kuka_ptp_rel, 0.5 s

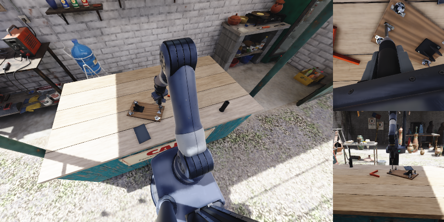R joints 0 46 90 4 35 -20, 550 13 940, 16 5 -99, -29 96 0, 33. Torso joints 590. Base. Camera 10 131 1604, 54 -18 -82, -31 -95 0

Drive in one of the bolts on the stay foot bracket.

PTP_REL {A1 -0.03, A2 -2.83, A3 -1.31, A4 -0.41, A5 4.14, A6 0.55}
GRIP(0.0)
